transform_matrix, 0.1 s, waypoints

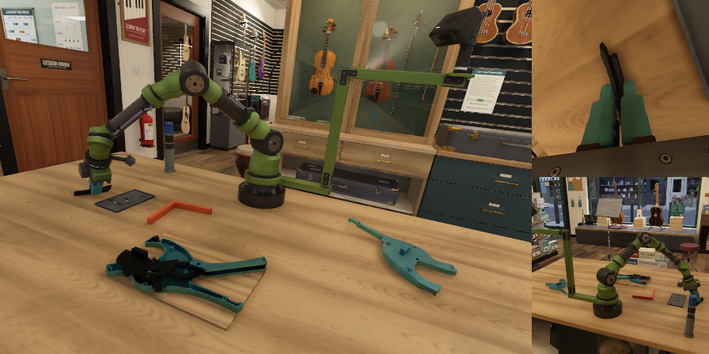R 277 -475 21, -19 -47 -86, 32 80 -51, 10. Camera 854 318 388, -89 -32 -31, -37 93 9
matrix: -0.926 0.323 -0.194 0.277 0.376 0.797 -0.472 -0.475 0.002 -0.511 -0.860 0.021; gripper: 0.010

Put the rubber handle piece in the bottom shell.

matrix: -0.927 0.321 -0.193 0.283 0.375 0.797 -0.473 -0.462 0.002 -0.511 -0.860 0.041; gripper: 0.006
